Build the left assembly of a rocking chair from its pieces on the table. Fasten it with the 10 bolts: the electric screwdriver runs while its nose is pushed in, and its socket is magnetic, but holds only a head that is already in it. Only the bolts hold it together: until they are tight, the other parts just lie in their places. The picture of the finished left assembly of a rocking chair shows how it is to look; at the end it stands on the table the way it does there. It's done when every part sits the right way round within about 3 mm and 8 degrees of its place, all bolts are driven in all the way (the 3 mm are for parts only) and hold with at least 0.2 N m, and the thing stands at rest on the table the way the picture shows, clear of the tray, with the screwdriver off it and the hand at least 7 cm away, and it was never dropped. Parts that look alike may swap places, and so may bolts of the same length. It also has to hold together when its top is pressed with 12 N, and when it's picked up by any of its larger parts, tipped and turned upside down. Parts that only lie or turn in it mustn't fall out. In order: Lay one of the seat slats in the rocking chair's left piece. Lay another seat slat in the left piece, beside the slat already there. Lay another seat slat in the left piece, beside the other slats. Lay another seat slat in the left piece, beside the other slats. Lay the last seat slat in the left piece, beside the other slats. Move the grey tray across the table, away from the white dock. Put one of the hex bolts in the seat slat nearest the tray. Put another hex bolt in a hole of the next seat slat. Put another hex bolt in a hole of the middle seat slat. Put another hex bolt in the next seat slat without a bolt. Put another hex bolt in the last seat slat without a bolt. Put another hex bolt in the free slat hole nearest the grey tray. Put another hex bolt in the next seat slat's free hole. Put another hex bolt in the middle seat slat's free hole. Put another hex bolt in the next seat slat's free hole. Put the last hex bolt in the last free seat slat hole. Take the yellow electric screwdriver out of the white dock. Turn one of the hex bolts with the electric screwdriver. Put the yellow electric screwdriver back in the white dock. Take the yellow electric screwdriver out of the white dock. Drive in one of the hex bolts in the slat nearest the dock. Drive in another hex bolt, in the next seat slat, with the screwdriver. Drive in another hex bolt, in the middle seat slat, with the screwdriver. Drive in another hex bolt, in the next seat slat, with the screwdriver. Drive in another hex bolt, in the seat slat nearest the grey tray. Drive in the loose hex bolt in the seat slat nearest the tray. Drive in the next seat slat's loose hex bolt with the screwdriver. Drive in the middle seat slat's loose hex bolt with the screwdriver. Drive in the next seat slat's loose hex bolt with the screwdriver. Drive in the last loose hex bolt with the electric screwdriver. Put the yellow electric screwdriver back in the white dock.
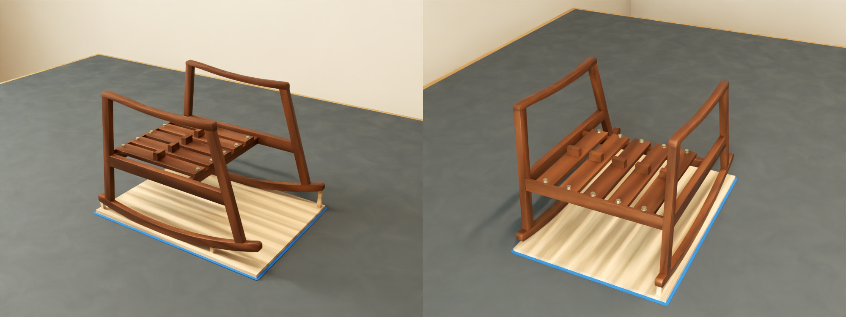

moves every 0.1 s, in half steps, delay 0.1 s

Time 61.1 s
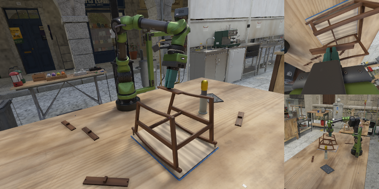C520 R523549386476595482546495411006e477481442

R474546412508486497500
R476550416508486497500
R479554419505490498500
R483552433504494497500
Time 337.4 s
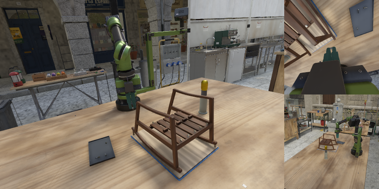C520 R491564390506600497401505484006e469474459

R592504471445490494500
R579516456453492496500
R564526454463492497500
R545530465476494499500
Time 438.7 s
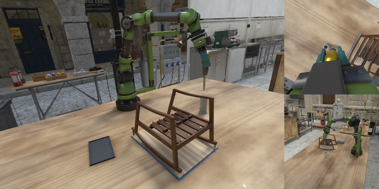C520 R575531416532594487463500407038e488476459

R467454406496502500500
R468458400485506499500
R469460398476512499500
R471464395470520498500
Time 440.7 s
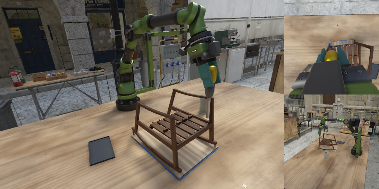C520 R556538360521594472421499438038e493488436

hold
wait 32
R504502502502500501500
R509508505
R510516503502500496500
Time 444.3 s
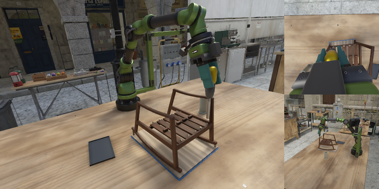C520 R556539361521594473421500438038e494489435

R504520500503500495500
R501520498505500496500
R500516500
R500510500500500500500
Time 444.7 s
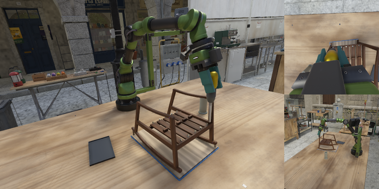C520 R557543361524594475422503438038e493489434

R501506503496500503500
hold
R499498502498500504500
hold
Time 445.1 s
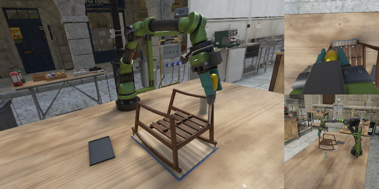C520 R557544361522594473422501438038e493489435

R497498501
R496498498
R498494499
R500490500
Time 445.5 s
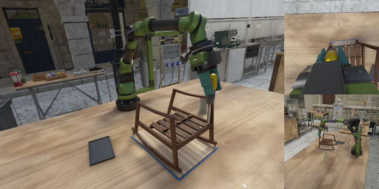C520 R557544361521594473421500438038e493489435

R498488499
R495482497
R493474496
R492476498
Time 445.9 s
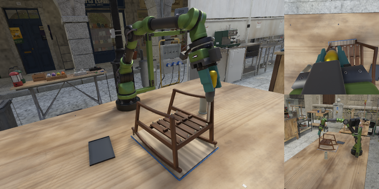C520 R556540360521594473422500438038e493489435

R494484499
R496492498
R498496499
hold
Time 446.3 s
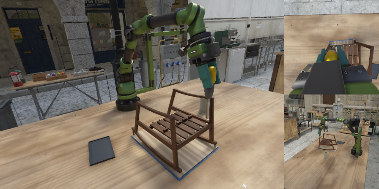C520 R555538360521594473422500438038e493489435

hold
hold
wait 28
R500502496
R502506488
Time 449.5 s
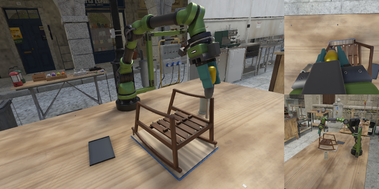C520 R555538360521594473422500438038e493489435

R501512485
R501520489
R501520494
R501516498
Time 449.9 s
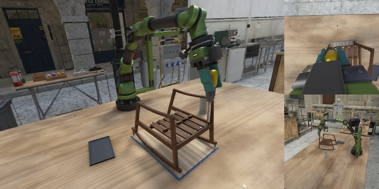C520 R555542358521594473422500438038e494491433

R499512502
R499506502
R499500502
R500500504
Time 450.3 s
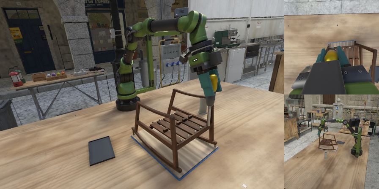C520 R555544358522594473421500438038e494490433

R500500504
R500500504
R498498504
R499496502
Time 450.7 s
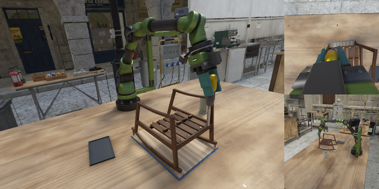C520 R555544358522594473422500438038e493490434

R499494502
R499488502
R499480506
R498474508
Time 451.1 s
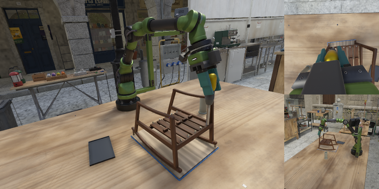C520 R555542359521594473422500438038e493489434

R498476508
R498484504
R499490502
hold
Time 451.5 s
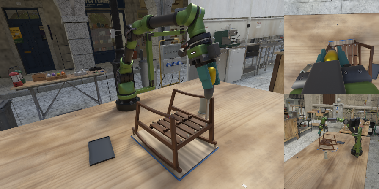C520 R555538360521594473422500438038e493489435

hold
hold
hold
hold
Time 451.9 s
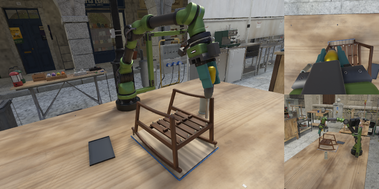C520 R555538360521594473422500438038e493489435

hold
hold
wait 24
R500500500
R501510503
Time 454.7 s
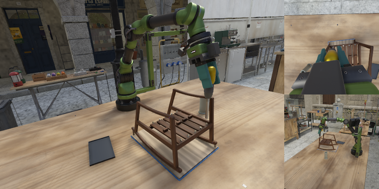C520 R555538360521594473422500438038e493489435

R503522504
R501522503
R499514502
R500508500
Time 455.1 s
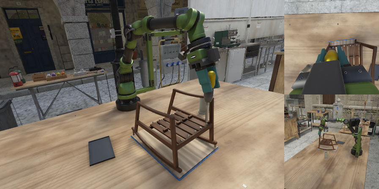C520 R555543361521594473422500438038e493488436

R500506500
R500506500
R500504500
hold
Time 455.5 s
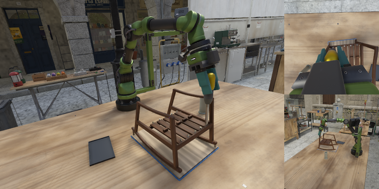C520 R555544361522594473422500438038e493488435

R501504498
R499502497
R500502496
hold
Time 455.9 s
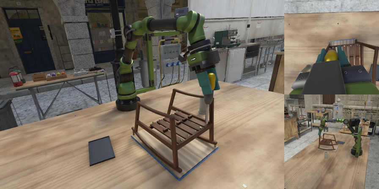C520 R555544361522594474422501438038e493489435

hold
hold
hold
hold
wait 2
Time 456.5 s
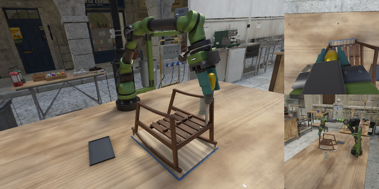C520 R555544360521594474422501438038e493489435

R499502497
R498502495
hold
hold
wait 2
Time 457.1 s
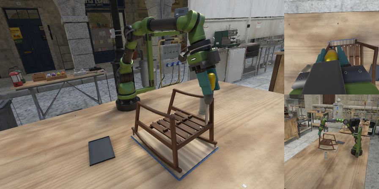C520 R555544360522594474422501438038e493489435

hold
hold
hold
hold
R502504496
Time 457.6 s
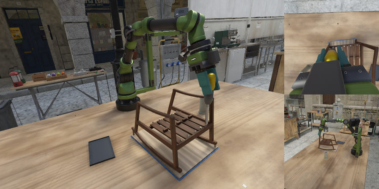C520 R555544360522594474421501438038e493489435

hold
R502506496
R501510498
R501514498
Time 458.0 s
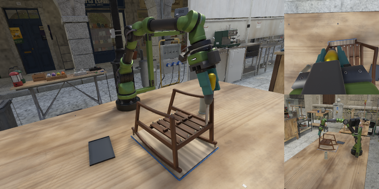C520 R555544360521594474422501438038e493489435

R499514497
R497514496
R499516497
hold
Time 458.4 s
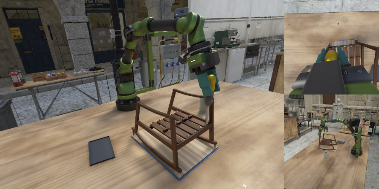C520 R555545360522594474422501438037e493489435

hold
R499516497
R499518497
hold
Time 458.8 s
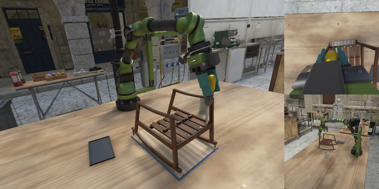C520 R555545360522594473422501438037e493489435

hold
R498518499
hold
hold
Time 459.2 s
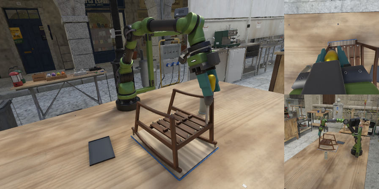C520 R555545360522594473422501438037e492489435

hold
hold
hold
hold
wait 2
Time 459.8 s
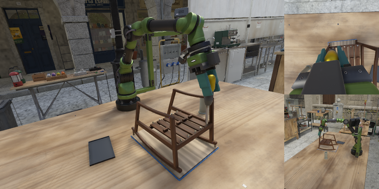C520 R555545360522594473422501438037e492489435

hold
R498520499
hold
hold
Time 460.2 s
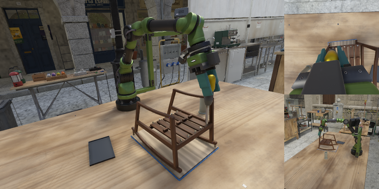C520 R555545360522594473422501438037e492489435

hold
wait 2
R499522497
hold
hold
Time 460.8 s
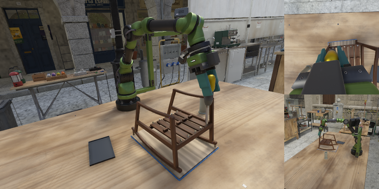C520 R555545360522594473422501438037e492489435

R500524500
hold
hold
R500498500500500500500
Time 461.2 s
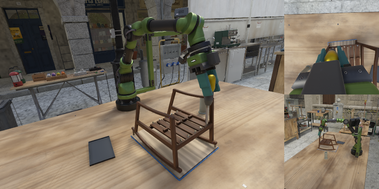C520 R555545360522594473421501438037e492489435

hold
R500504500
hold
hold
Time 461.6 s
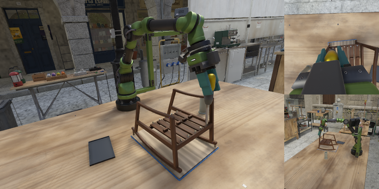C520 R555544360522594473421501438037e492489435

hold
hold
R500496500501500503500
R500484500
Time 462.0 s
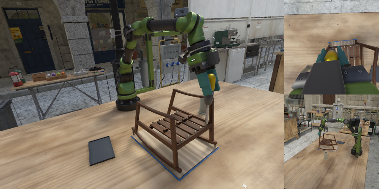C520 R555544360522594473421500438037e493489435

R502476501
R501472498
R501478498
R500486500
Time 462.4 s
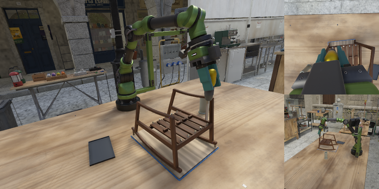C520 R555539360521594473421500438037e494489435

R502490501
R503492499
R503494499
R500494500
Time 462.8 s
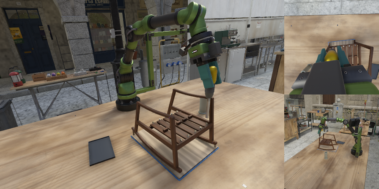C520 R555538359521594473421500438037e494489435

hold
R500496500
hold
hold
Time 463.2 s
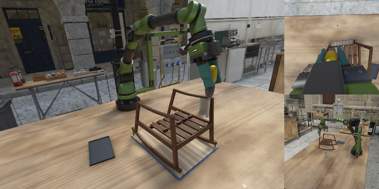C520 R555537359521594473421500438037e494489435

hold
hold
hold
hold
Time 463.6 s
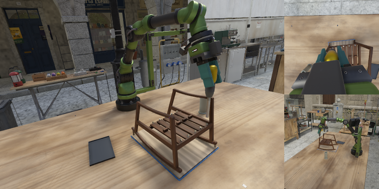C520 R556537359521594473421500438037e494489435

hold
hold
hold
hold
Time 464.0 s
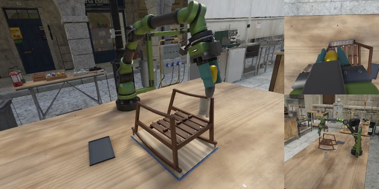C520 R556537359521594473421500438037e494489435

hold
hold
hold
hold
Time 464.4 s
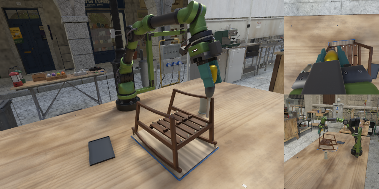C520 R556537359521594473421500438037e494489435

hold
hold
hold
hold
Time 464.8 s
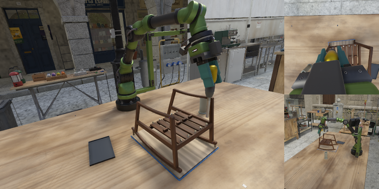C520 R556537359521594473421500438037e494489435

hold
hold
hold
hold
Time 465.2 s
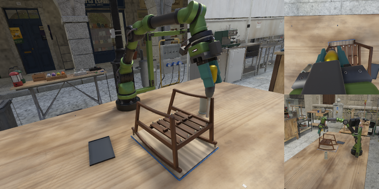C520 R556537359521594473421500438037e494489435

hold
hold
hold
hold
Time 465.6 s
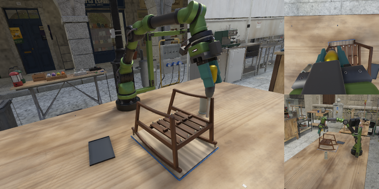C520 R556537359521594473421500438037e494489435

hold
hold
hold
hold
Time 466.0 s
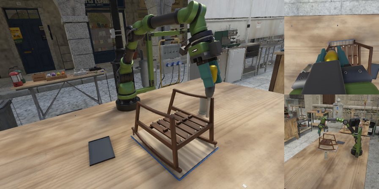C520 R556537359521594473421500438037e494489435

hold
hold
hold
hold
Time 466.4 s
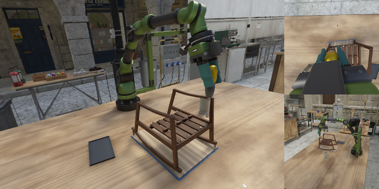C520 R556537359521594473421500438037e494489435

hold
hold
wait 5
R499494502
R498478504
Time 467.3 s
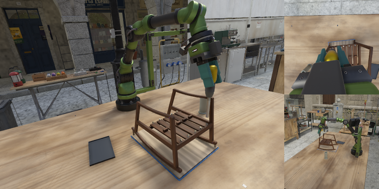C520 R555537360521594473421500438037e494489435

R494456511496498503500
R487434525492496507500
R483422545488494514500
R488430566486490518500
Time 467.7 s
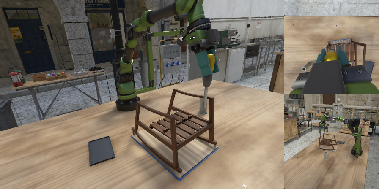C520 R553524365517593469423492436037e493485441

R501446581487486520500
R511466591491486518500
R522482597493484514500
R532500600497484510500
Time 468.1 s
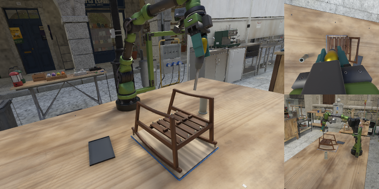C520 R555516384509592462433478429037e491478454

R539512599501482507500
R545522595505482503500
R550528591508480497500
R551534588512480495500
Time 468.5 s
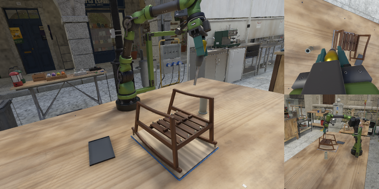C520 R565521405512593466444478420037e490476461

R550540587514478491500
R547548583515478488500
R544554579517478484500
R542562576515480483500
